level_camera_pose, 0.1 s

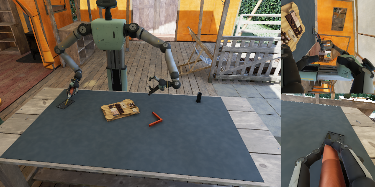R -692 919 1511, -14 46 -88, -98 -16 8, 27, tips 0 -18 144, 23 -1 146, 0 27 145, -23 1 145. L 66 718 1360, -99 0 10, 0 -100 0, 43, tips 0 31 129, 23 -100 131, 0 -30 130, -23 -102 129. Base. Camera 987, 0 52 86, 100 0 0
R327730628486546412402484508027t500500500i500500500m500500500r500500500 L517679590401500510500400500043t500500500i500500500m500500500r500500500 B500500500

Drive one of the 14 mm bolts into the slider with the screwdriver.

R327731625486546412401485508013t500524489m500469488r500497499 L517679590401500510500400500044t500501500i500497497
